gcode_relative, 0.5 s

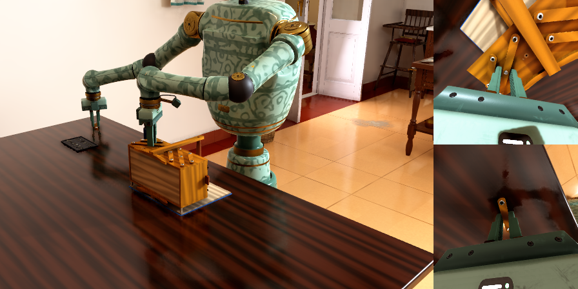R 301 -687 15, 0 0 -100, -89 45 0, 13. L 500 13 172, 0 0 -100, 81 58 0, 19. Base. Camera 1433 1273 757, -65 -67 -36, -72 70 1

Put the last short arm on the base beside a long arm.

T1 G91 G1 X6.3 Y22.4 Z40.7 A-0.1 B0.0 C2.3 S0.3
T2 G91 G1 X-5.0 Y30.0 Z22.8 A0.0 B-0.1 C-0.6 S19.3
